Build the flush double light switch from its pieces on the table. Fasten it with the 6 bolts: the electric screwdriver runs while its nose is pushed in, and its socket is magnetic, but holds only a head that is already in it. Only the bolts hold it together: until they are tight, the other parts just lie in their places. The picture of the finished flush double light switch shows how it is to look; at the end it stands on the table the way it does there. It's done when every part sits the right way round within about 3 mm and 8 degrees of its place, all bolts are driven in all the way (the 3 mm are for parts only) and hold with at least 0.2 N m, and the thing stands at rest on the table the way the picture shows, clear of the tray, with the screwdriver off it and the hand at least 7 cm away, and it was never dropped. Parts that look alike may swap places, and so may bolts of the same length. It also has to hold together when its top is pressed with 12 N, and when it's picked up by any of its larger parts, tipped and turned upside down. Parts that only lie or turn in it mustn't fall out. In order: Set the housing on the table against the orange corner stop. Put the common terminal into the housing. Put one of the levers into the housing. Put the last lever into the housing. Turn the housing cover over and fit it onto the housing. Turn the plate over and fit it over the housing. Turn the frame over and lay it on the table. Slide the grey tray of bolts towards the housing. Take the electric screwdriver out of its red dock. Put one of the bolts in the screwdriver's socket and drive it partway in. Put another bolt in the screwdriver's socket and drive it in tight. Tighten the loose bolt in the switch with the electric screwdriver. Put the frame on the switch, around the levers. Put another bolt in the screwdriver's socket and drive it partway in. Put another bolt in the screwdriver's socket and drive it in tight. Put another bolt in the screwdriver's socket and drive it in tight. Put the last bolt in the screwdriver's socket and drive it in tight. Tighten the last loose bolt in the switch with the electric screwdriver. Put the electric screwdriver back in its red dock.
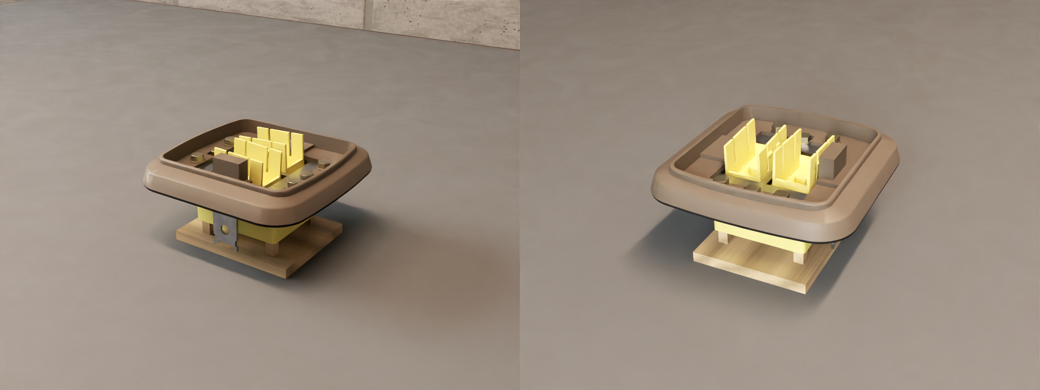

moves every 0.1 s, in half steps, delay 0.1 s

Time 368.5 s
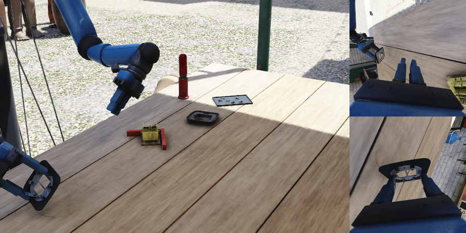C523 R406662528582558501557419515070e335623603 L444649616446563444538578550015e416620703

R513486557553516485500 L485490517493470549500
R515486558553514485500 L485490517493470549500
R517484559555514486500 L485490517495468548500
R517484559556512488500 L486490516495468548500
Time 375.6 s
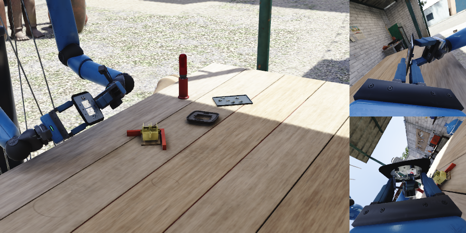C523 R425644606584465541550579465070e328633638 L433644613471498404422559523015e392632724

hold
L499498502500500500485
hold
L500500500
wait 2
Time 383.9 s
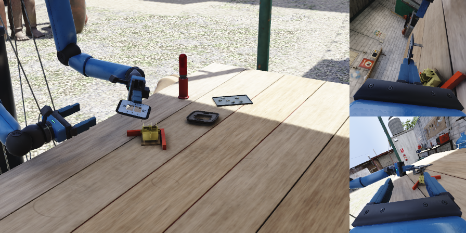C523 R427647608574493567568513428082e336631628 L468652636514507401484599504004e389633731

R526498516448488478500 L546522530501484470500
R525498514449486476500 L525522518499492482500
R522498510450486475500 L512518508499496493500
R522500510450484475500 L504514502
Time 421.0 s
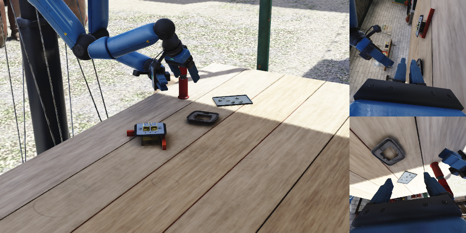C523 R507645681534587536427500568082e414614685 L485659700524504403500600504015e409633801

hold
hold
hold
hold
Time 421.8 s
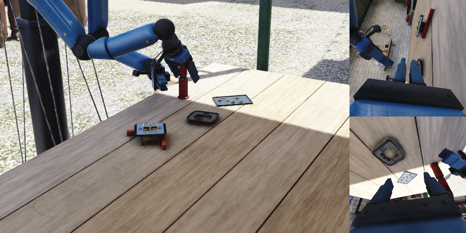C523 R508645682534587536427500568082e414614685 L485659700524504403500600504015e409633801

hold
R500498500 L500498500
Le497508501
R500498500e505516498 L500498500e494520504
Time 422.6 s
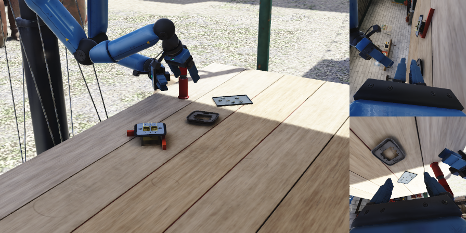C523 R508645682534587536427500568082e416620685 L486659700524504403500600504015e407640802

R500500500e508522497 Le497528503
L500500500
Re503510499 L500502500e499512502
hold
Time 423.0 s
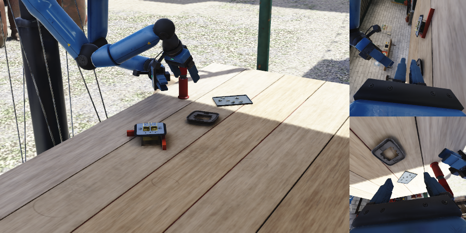C523 R508644682534587536427500568082e417623684 L486659700524504403500600504015e407644802

hold
hold
hold
hold
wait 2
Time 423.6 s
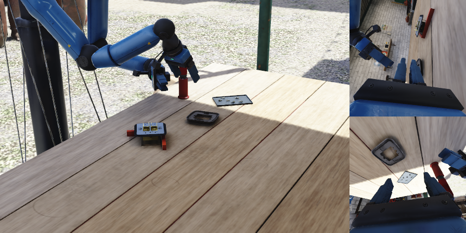C523 R508645682534587536427500568082e418624684 L486660700524504403500600504015e407645802

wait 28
L498498499500500500509
R491500500 L497496501503500503500
R478498501 L498492504506498507500
R455498501 L499488502509496513500
R436500499 L500482500513494519500
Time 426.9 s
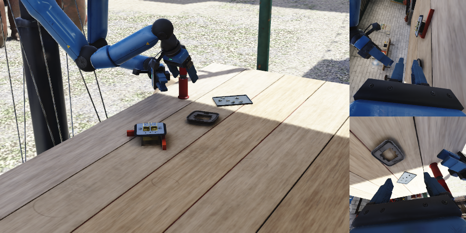C523 R504645682534587536427500568082e414627685 L485658700525508403496600507024e406644803

R432502499 L502478501518492524500
R440500501 L504478500521490527500
R462500502 L511482496525490531500
R482500501 L518484495527488537500
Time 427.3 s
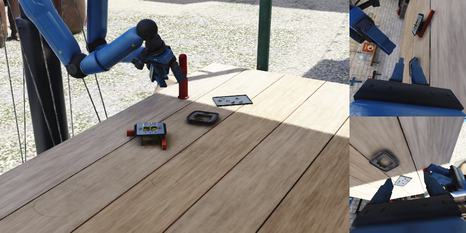C523 R491645682534587536427500569082e405633686 L486654700527527408476595520024e408645803

L527490490530486540500
L533496486531484543500
L542502480533484544500
L548510476534484545500
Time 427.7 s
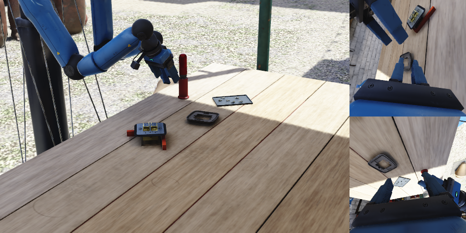C523 R489645682534587536427500569082e405633686 L491652698525551418450579534024e417646795

L555518471534484545500
L562526467534486546500
L568532463534486545500
L571534460533486542500
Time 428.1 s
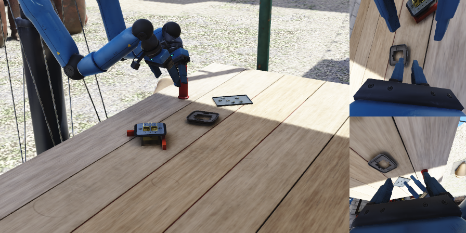C523 R489645682534587536427500568082e405633686 L506657691508579440420541544024e446639771

L567532460527488537500
L561530464523490531500
L550528468520492524500
L540524475514492517500
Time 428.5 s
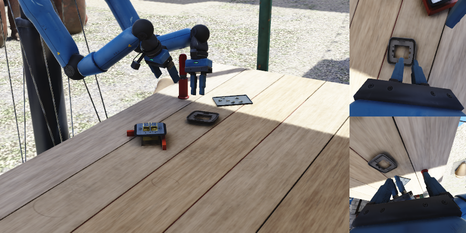C523 R490645682534587536427500568082e405633686 L520664682490590458409509542024e466623756

L528516482508494510500
L515508491504498506500
L506502496
hold
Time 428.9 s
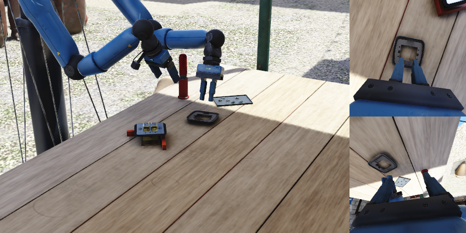C523 R490645682534587536427500568082e405633686 L525667679483591463408499539024e472616751

hold
hold
hold
hold
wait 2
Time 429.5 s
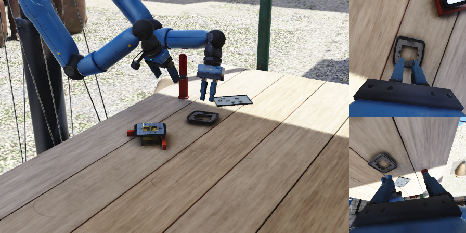C523 R489645682534587536427500568082e405633686 L525667679483591463408499539024e472616751

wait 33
L498504499
L496510498
L494520493
L492532488
L491538485
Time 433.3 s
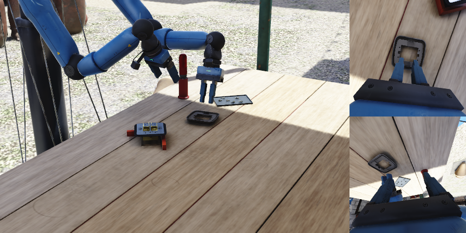C523 R489645682534587536427500568082e405633686 L525671678483591463408499539024e472616750

L490540484501498498500
L491536487
L493528490
L497518492500500500500
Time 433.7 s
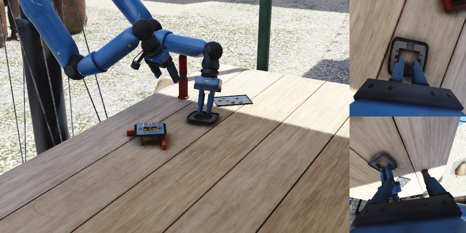C523 R489645682534587536427500568082e405633686 L523679675484592463408499538024e472615749

L498512495
L497506497
L498502499
L500500500500500500524
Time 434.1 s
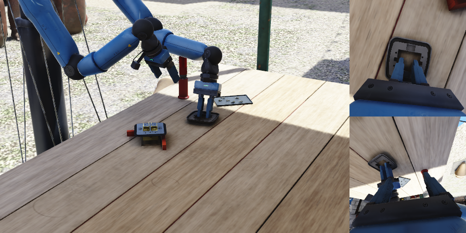C523 R490645682534587536427500568082e405633686 L522682674484592463408499538024e472613747

hold
hold
hold
hold
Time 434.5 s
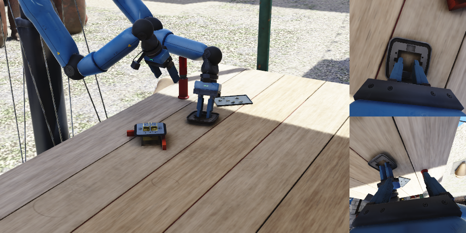C523 R489645682534587536427500568082e405633686 L522682673484591463408499538035e472613747

hold
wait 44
L497496501
L497490501
L500478500
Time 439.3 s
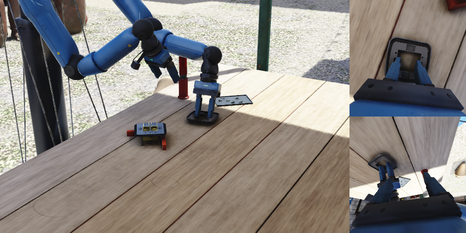C523 R489645682534587536427500568082e405633686 L522681674484592463408499538039e472614748

L500464500
L500458500
L500460500
L500470500
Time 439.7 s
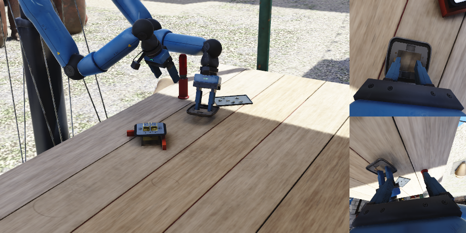C523 R489645682534587536427500568082e405633686 L522673674484592463408499538039e471615748

L500484500
L500494500
hold
hold
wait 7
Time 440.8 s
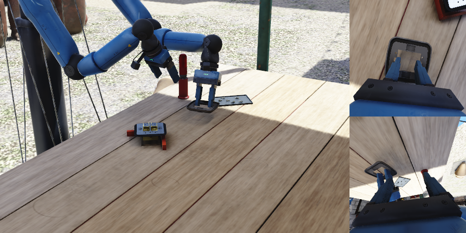C523 R489645682534587536427500568082e405633686 L522671674484592463408499538039e471615748

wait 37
L500496500
R498490499e500490500 L500488500e500490500
R498472499e500474500 L500472500e500474500
R500458500e500458500 L499458502e499458502
R499454502e499452502 L497452501e499452502
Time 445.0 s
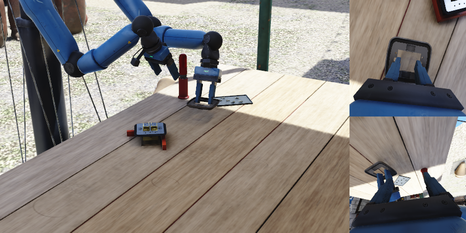C523 R489640682534587536427500568082e405631686 L522666673484592463408499538039e471612748

R499456502e497454501 L497456501e500454500
R499468502e497466501 L500468500e500464500
R500486500 L500486500
hold
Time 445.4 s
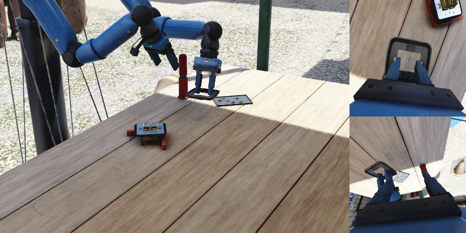C523 R489632682534587536427500568082e405621686 L522658674484592463408499538039e471603748

hold
hold
hold
hold
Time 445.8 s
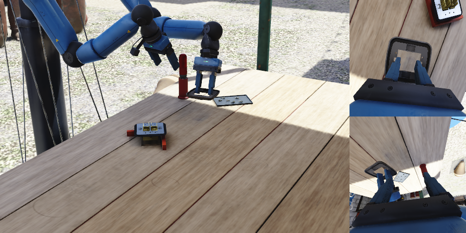C523 R490632682534587536427500568082e405621686 L522658673484592463408499538039e471603748

hold
hold
hold
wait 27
R499498502500500500460 L501496503
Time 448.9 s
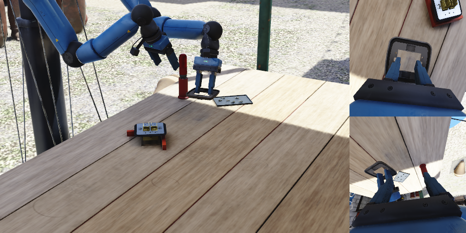C523 R489632682534587536427500568082e405621686 L522658673484592463408499538039e471603748

R497496507505498498460 L501488507497500501500
R492494516513496495460 L501476516
R489490533527492490500 L505458527494498504500
R484484548537486486460 L507440538490498507500
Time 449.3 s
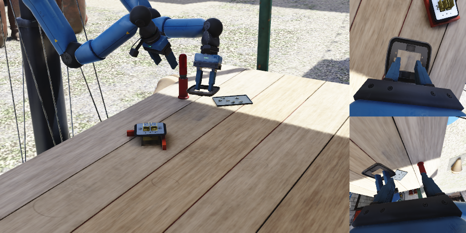C523 R489632684535583543425497567064e404622686 L523654676483591462408499538039e471604750

R479480559547484484470 L502426552485498509500
R477476564552482482500 L496418560480498510500
R476474566552482482500 L486422564472496513500
R475474563552482482500 L476426566465496519500
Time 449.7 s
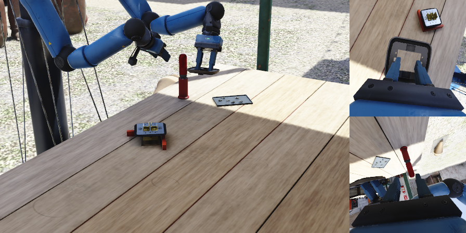C523 R484627697536557573417485553034e397625686 L523638688479583449407498536039e471610759

R473476558550482481500 L468430569461496522500
R475476550547484484500 L463434571458494525500
R481480535536488488500 L454442571452494527500
R489486524524492491500 L448448571450494527500
